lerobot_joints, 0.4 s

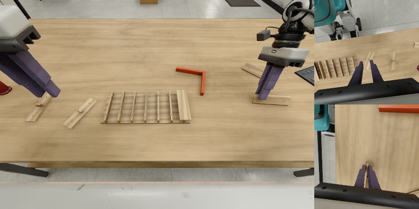R joints 96 49 -102 66 -74 109 -68, 447 -390 30, -44 4 -90, 90 -8 -44, 12. L joints 108 63 -78 120 112 -109 -118, 349 269 168, 0 0 -100, 0 100 0, 26. Torso joints 204. Base. Camera 142 0 402, 58 0 -82, 0 -100 0
{"right_j1.pos": 96.2, "right_j2.pos": 49.4, "right_j3.pos": -102.2, "right_j4.pos": 66.1, "right_j5.pos": -73.8, "right_j6.pos": 109.0, "right_j7.pos": -67.7, "right_grip.pos": 9, "left_j1.pos": 107.7, "left_j2.pos": 62.9, "left_j3.pos": -78.0, "left_j4.pos": 120.1, "left_j5.pos": 111.9, "left_j6.pos": -109.3, "left_j7.pos": -118.1, "left_grip.pos": 20, "t1.pos": 203.5, "forward.pos": 0.0, "left.pos": 0.0, "turn_left.pos": 0.0}

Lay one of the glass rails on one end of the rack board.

{"right_j1.pos": 96.3, "right_j2.pos": 49.4, "right_j3.pos": -102.1, "right_j4.pos": 66.1, "right_j5.pos": -73.8, "right_j6.pos": 109.1, "right_j7.pos": -67.7, "right_grip.pos": 6, "left_j1.pos": 107.7, "left_j2.pos": 62.9, "left_j3.pos": -78.0, "left_j4.pos": 120.1, "left_j5.pos": 112.0, "left_j6.pos": -109.3, "left_j7.pos": -118.1, "left_grip.pos": 20, "t1.pos": 203.5, "forward.pos": -0.1, "left.pos": 0.0, "turn_left.pos": 0.0}
